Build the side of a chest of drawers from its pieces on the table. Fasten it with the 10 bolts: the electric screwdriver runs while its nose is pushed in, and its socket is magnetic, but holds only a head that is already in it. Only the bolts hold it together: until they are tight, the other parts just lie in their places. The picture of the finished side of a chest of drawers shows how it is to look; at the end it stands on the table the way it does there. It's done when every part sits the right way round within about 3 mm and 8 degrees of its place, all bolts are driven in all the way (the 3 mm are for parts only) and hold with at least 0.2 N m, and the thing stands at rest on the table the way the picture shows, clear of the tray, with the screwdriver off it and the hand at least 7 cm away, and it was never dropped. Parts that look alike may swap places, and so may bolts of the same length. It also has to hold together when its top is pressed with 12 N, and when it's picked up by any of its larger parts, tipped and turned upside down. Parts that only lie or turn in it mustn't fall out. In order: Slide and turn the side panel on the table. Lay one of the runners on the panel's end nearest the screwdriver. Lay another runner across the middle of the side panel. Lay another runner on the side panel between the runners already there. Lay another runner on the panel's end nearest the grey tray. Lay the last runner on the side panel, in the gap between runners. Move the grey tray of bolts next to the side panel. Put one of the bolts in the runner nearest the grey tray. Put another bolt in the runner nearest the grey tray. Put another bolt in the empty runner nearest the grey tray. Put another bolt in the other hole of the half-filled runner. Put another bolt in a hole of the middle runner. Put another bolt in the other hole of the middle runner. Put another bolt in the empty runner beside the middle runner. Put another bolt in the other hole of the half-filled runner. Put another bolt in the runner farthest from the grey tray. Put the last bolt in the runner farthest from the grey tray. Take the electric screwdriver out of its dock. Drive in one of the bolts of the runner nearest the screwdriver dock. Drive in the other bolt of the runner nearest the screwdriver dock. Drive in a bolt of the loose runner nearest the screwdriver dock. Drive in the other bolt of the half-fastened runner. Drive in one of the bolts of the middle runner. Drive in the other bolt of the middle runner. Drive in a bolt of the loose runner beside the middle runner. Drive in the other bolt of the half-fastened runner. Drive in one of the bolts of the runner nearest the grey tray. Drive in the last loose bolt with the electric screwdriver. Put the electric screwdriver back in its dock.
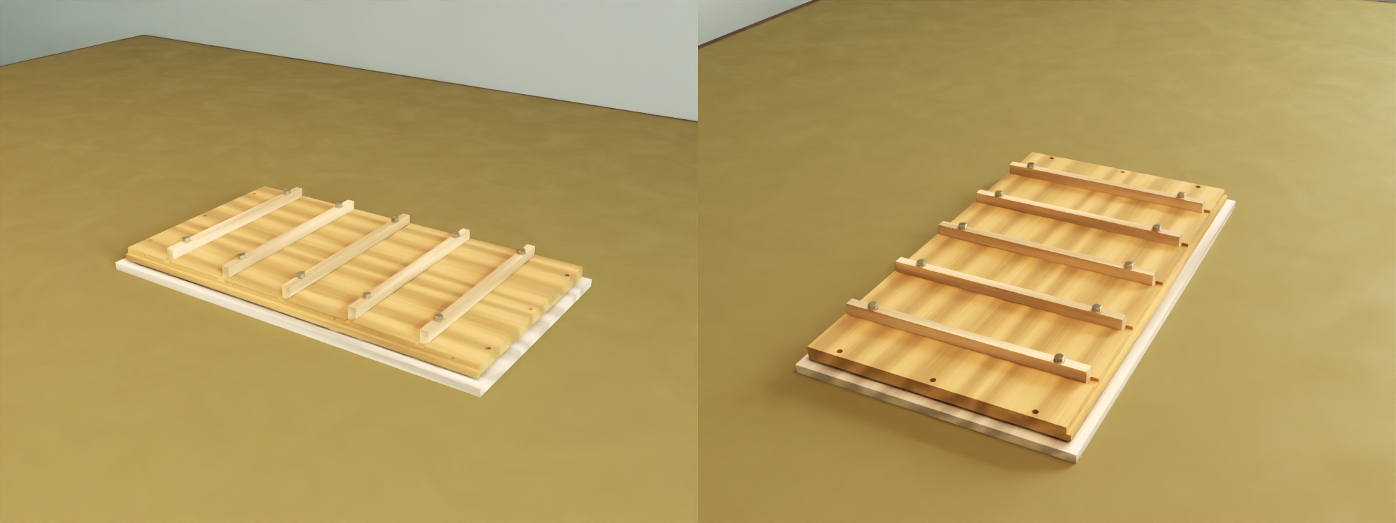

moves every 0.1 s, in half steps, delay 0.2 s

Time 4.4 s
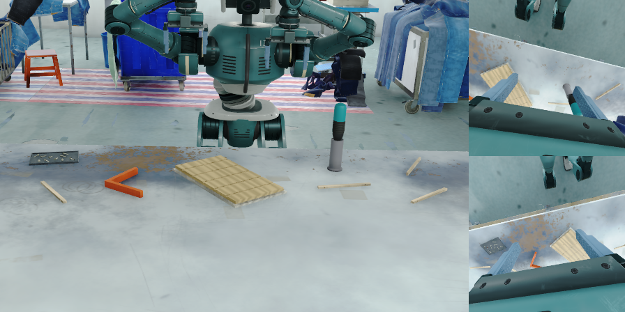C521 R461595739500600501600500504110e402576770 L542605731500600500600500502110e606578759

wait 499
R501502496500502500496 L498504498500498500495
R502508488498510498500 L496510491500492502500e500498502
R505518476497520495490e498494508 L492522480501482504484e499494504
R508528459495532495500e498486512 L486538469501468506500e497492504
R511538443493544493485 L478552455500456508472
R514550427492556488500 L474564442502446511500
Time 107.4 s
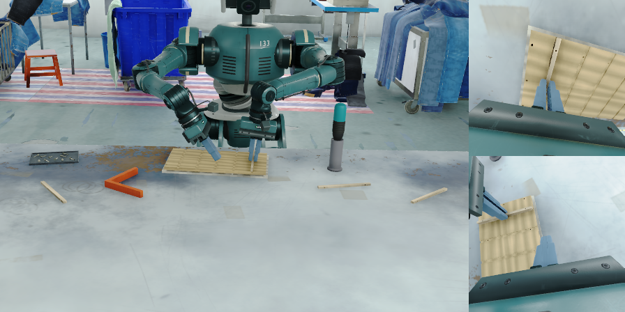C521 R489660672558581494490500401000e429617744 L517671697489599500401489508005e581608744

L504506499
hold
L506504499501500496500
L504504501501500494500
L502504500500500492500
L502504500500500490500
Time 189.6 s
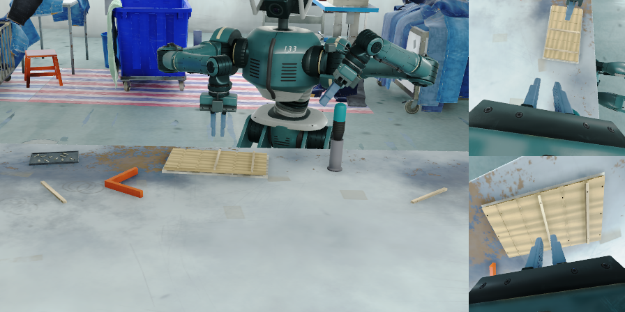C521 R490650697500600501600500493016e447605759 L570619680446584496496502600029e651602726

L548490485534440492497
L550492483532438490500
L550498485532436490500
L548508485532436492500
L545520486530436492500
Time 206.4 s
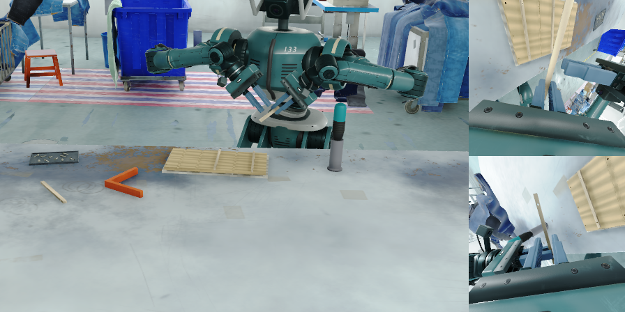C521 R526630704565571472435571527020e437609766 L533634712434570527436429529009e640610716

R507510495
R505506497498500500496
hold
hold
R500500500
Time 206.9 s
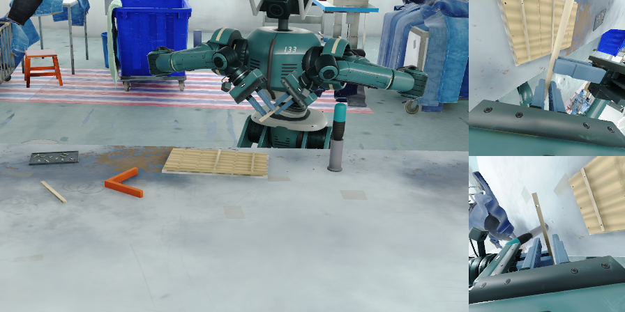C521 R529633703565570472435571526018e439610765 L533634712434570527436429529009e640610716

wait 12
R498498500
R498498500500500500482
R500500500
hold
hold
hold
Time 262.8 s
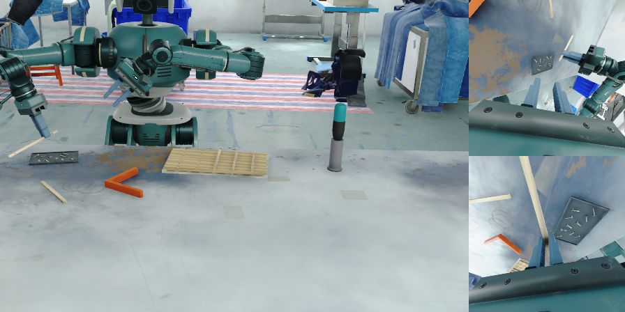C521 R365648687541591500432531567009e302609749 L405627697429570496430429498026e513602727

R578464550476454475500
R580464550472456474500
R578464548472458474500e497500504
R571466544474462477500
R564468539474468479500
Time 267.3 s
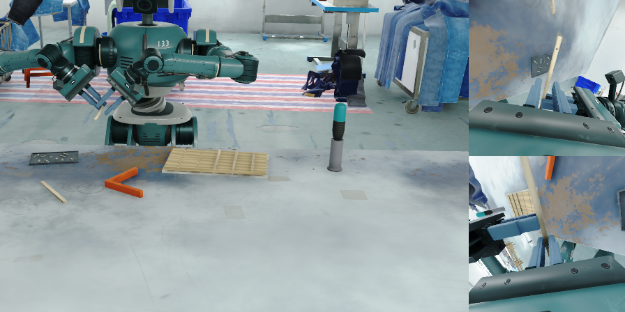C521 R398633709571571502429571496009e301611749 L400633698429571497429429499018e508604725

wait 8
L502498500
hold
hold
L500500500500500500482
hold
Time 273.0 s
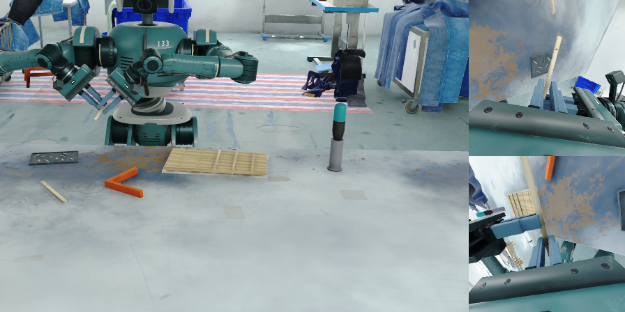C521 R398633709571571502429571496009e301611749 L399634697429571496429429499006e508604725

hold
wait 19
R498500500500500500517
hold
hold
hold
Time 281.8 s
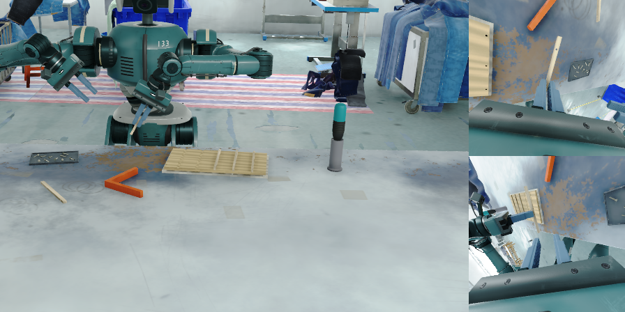C521 R390626708571571502429571496026e298609754 L431648701458591498409458503005e524601733

L592540509500504469500
L578540509501504474500
L560538507502504480500
L536534503500502488500
L518532501499500494500
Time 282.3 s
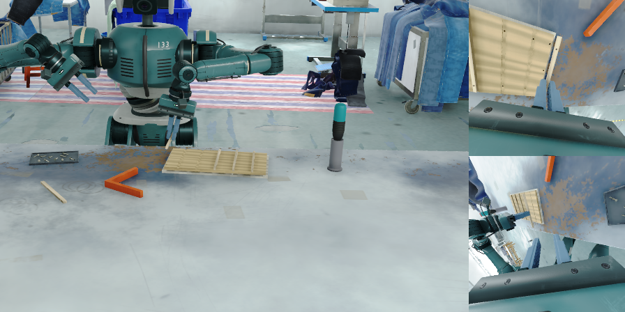C521 R390626708571571502429571496026e299610753 L455659704484599500402484507005e531601739

L506528501
L502526500
L500518500
L500512500
hold
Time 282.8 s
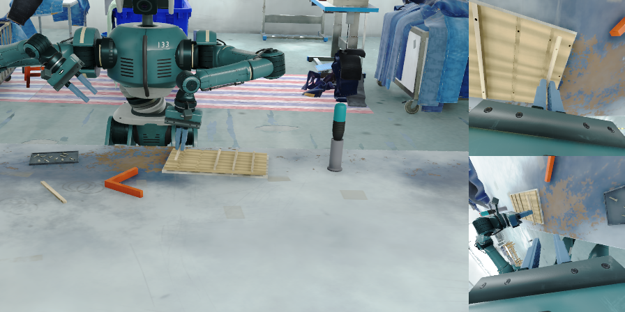C521 R390626708571571502429571496026e299610753 L459667704488599500401488507005e531603739

hold
hold
hold
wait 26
L504502491502502498500
L510504480503504496500
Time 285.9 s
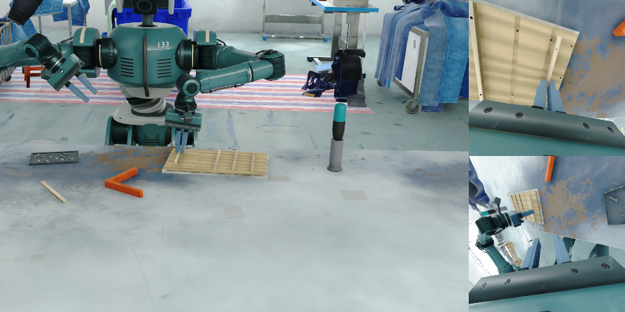C521 R390626708571571502429571496026e299610753 L459668704488599500401488507005e531604739

L509506483
hold
L500504500
L500504500
L500506500
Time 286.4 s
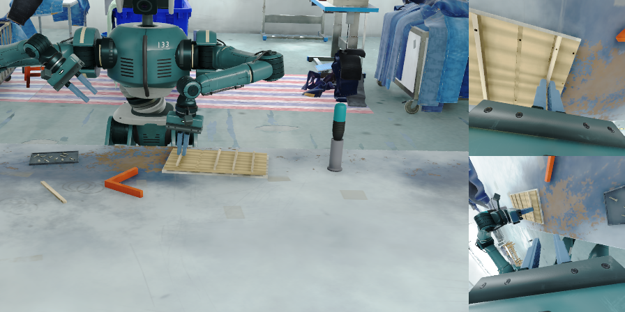C521 R390626708571571502429571496026e299610753 L461670701490599501401490509005e530604738

L500506500
L502504500
L502504500
L502506500
L502506498
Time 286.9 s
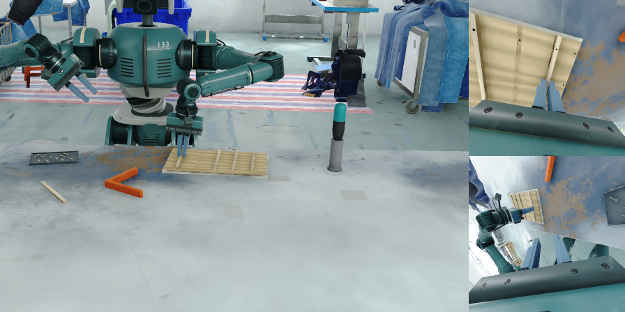C521 R390626708571571502429571496026e299610753 L461671701490599501401490509005e530605738

L504506499
hold
L504506501501500496500
L504504501500498492500
L504506501500498490500
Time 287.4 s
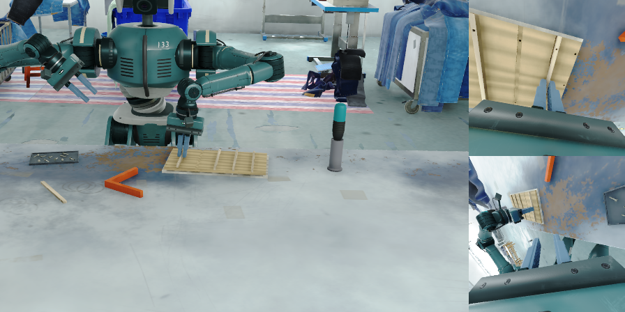C521 R390626708571571502429571496026e299610753 L461671701490599501401490509005e530605738

L504506501500500490500
L502504500500500490500
L502504500502500490500
L500504500502500492500
hold
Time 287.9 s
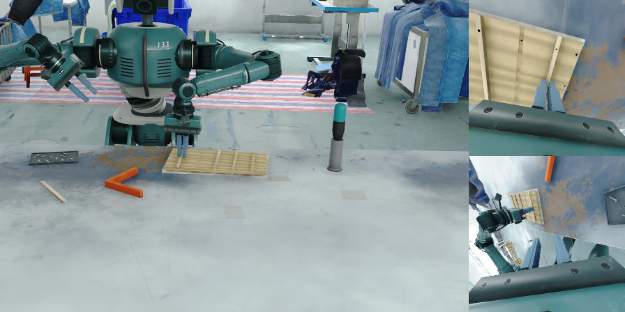C521 R390626708571571502429571496026e299610753 L461671701499600500400499509005e527604736

hold
L500504502
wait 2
Le506574503
Re500494502
L500504500e502526502
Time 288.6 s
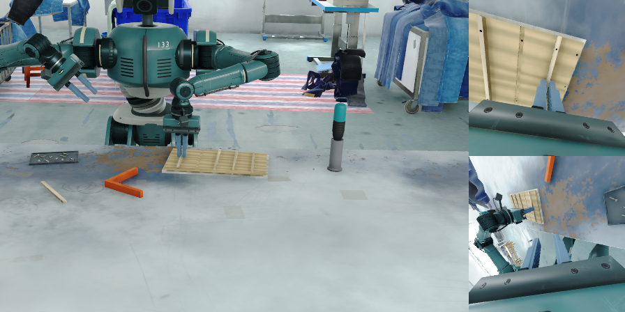C521 R390626708571571502429571496026e299611753 L461671701501600499400501509005e527609736

hold
hold
R500500498
hold
hold
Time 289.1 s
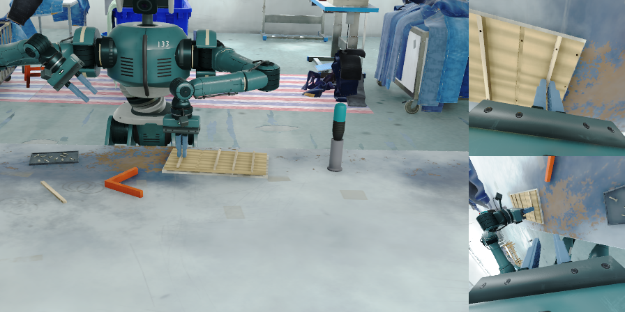C521 R390625708571571502429571496026e298609754 L461671701500600500400500509005e527612736

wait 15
L500502502
L500498502
L500494502502500502500
L498492500501500504500
L498494500500500508500
L498498500500500512500
L500500500500500512500
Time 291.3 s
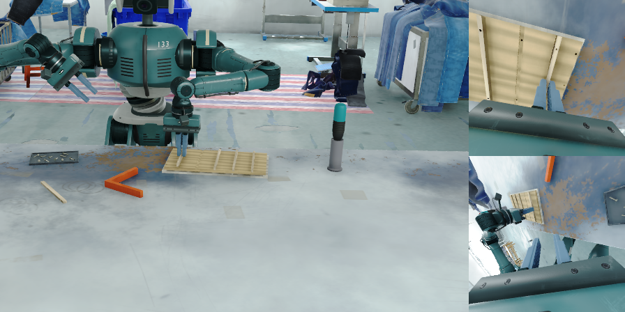C521 R390625708571571502429571496026e298609753 L461670701496600501400496509005e528612737

L500500500500500508500
L498500502501500504500
hold
L500500500
hold
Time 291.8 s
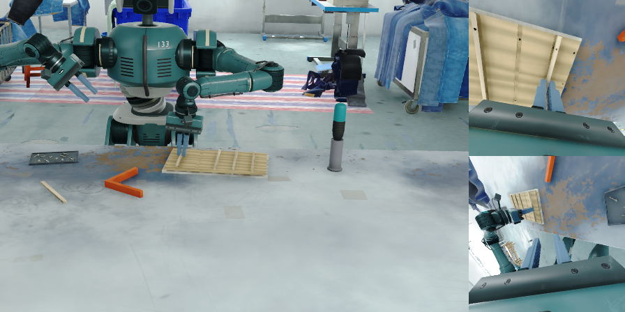C521 R390625708571571502429571496026e298609753 L461670702490600501401490509005e531613739

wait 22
L500502498500500502500
L502504498
L502506500
L500506500
L500506500500498500500
hold
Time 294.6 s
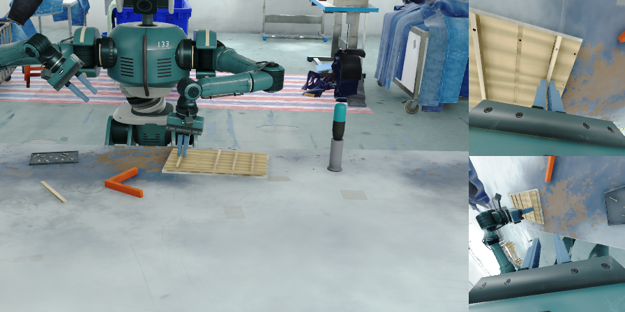C521 R390625708571571502429571496026e298609753 L461671701489599501401489509005e531614739

L502504500
hold
L504504501
hold
L504504499
L506504499
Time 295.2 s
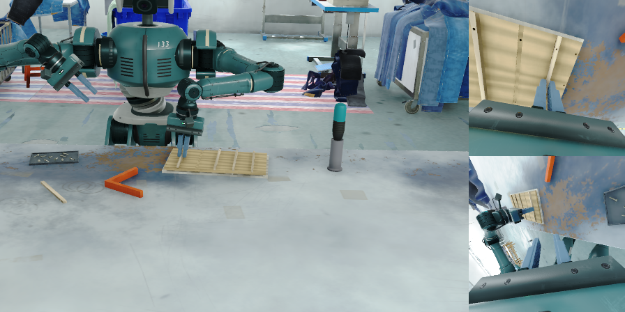C521 R390625708571571502429571496026e298609753 L461671701489599501401489508005e531614739

L504504499499500496500
L504504501500500492500
L504504501500500490500
L504504501500500490500
L504504501498500487500
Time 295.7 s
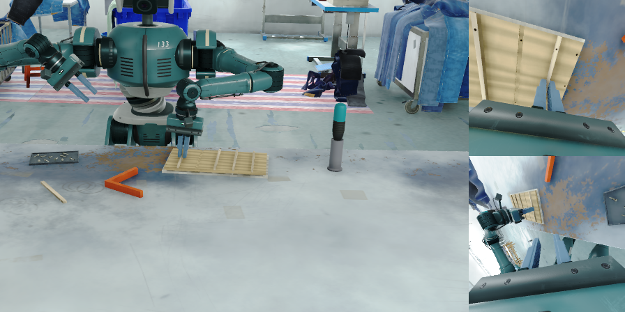C521 R390625708571571502429571496026e298609753 L461671701493600500401493508005e530614738

L502504500500500490500
L500506500499500494500
hold
hold
hold
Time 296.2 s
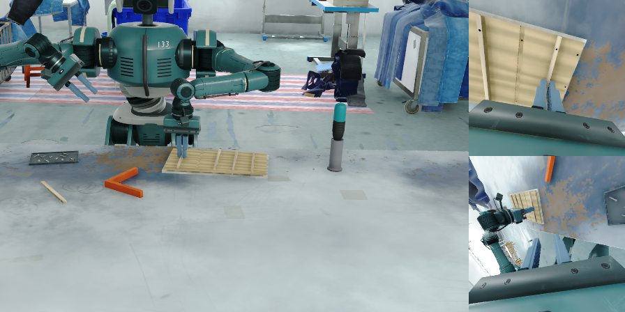C521 R390625708571571502429571496026e299609753 L461671701500600500400500508005e528613736

hold
hold
Le497554504
hold
hold
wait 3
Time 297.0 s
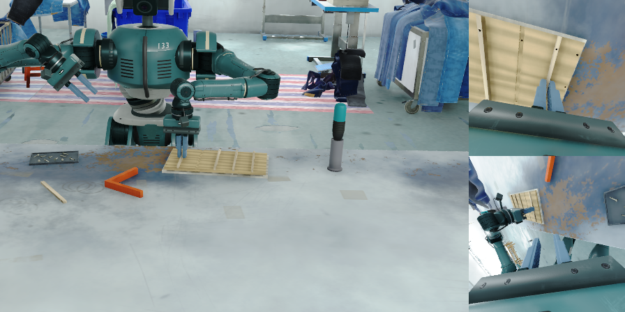C521 R390625708571571502429571496026e299609753 L461671701500600500400500508005e527619737

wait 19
L500506500500500500514
L500506500500500500511
hold
hold
hold
hold
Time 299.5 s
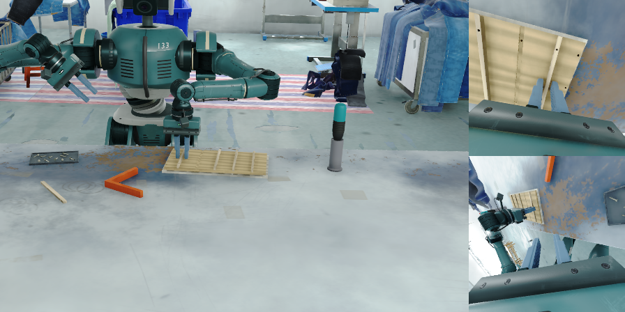C521 R390625708571571502429571496026e299609753 L461672701500600500400500508016e527620737

hold
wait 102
L500498500
L500494500
L500490500
L500486500
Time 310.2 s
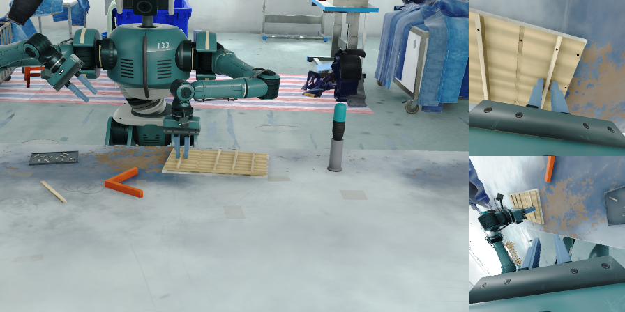C521 R390625708571571502429571496026e299609753 L461672701500600500400500508016e527619737

L500478500
L500470500
L500462500
L500452500
L500446500
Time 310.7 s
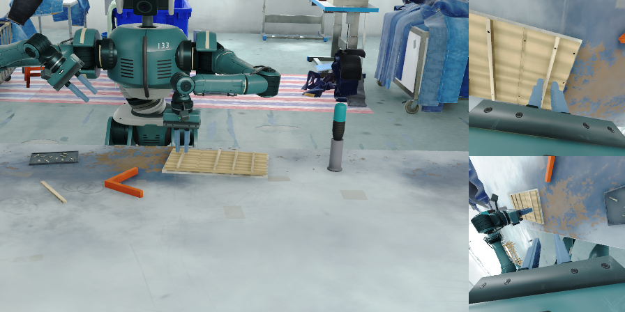C521 R390625708571571502429571496026e299609753 L461663701500600499400500508016e527616736

L500448500
L500456500
L500470500
L498482500
hold
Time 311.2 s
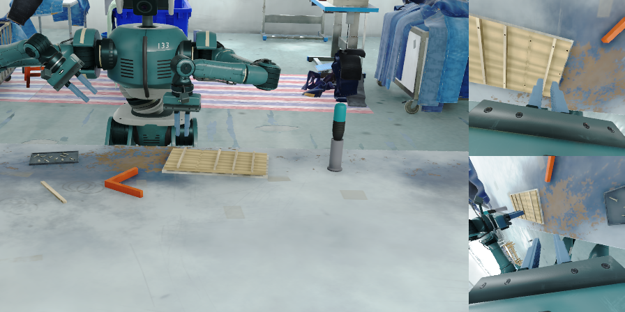C521 R390625708571571502429571496026e299609753 L461652701500600500400500508016e527611735

L500498500
hold
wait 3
B500500502
B500500511
B500500526
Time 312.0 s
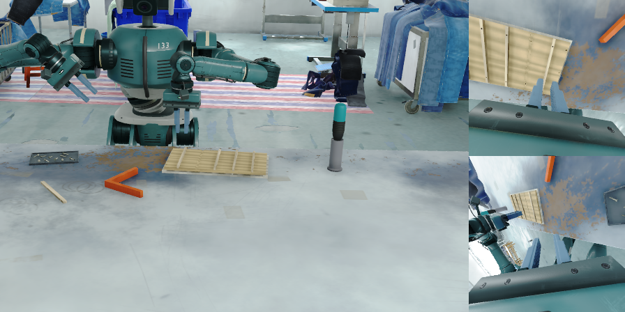C521 R391625708571571503429571496026e299609753 L462651702500600500400500508016e527610735

B500500541
B500501554
B500501562
B500501567
B500500568
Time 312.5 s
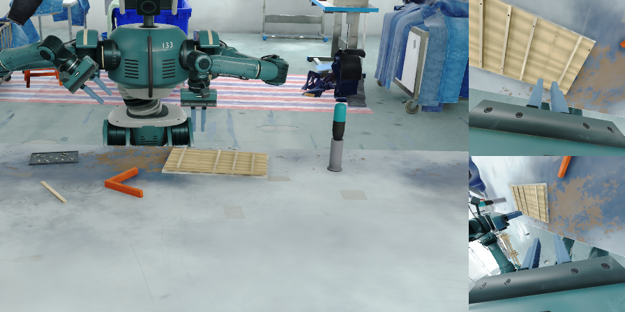C521 R411625704569571516431571483026e310609733 L482651711500600499401500489016e537610754

B500500565
R500500500 B500500558
B500501547
B500501532
B500500516
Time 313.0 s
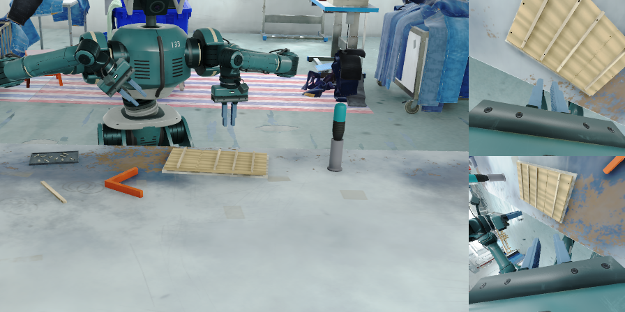C521 R432626704564571530436571469026e330609709 L500651725500600499405499469016e547610782

hold
hold
hold
hold
hold
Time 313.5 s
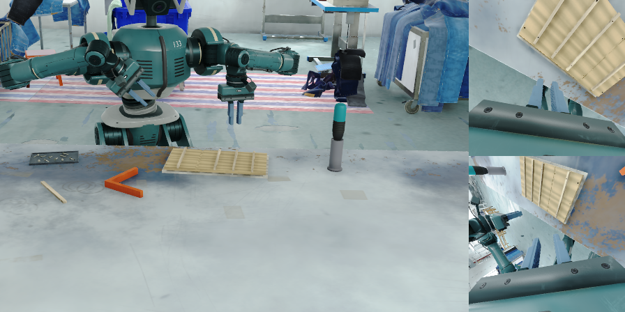C521 R435626704563571531437571467026e333609707 L502651727500600499406500466016e548611785

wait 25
R493504493500500502500
R485508483497498504500
R473514468495498507500
R462520456492498511500
R450526444491498515500
R445530435489496516504
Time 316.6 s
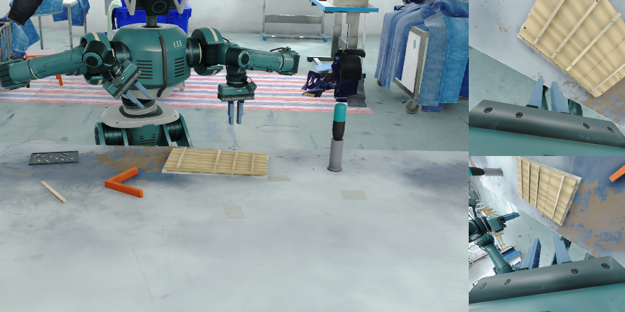C521 R431628699560574530435567464026e332610708 L502651727500600499406500466016e548610785

R440532429489496516500
R438532429488496518500
R438532429488496518500
R438530429488496518500
R437530427488496518500
